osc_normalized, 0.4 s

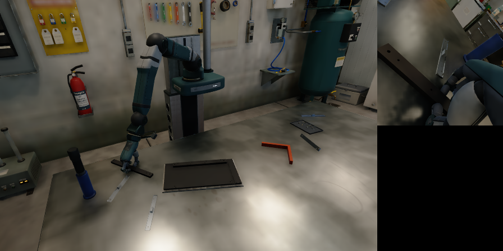R 421 -501 -5, -1 -1 -100, 59 -81 0, 9, tips 18 31 105, 18 64 106, 6 45 63. Base. Camera 1212 -543 600, -81 35 -47, 42 91 -5

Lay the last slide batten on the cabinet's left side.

[0.008, 0.012, 0.341, 0.000, -0.001, 0.007, 1.00, 0.000, 0.000, 0.000, 0.000, 0.000, 0.000, 0.000, 0.000, -0.008, 0.000, 0.000, 0.000]
